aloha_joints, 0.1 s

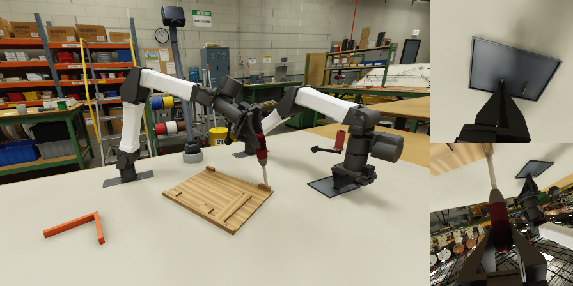R joints 57 17 91 11 112 20, 391 126 945, 75 48 -45, -48 87 13, 35. L joints -9 52 53 75 90 -7, 492 375 775, 0 0 -100, -4 100 0, 1. Camera 891 -222 1161, -88 34 -33, 38 93 -5
[-0.159, 0.916, 0.920, 1.303, 1.573, -0.120, 0.02, 1.003, 0.302, 1.590, 0.188, 1.955, 0.348, 0.46]

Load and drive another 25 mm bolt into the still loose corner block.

[-0.159, 0.916, 0.920, 1.303, 1.573, -0.120, 0.00, 0.980, 0.197, 1.810, -0.023, 1.920, 0.369, 0.33]
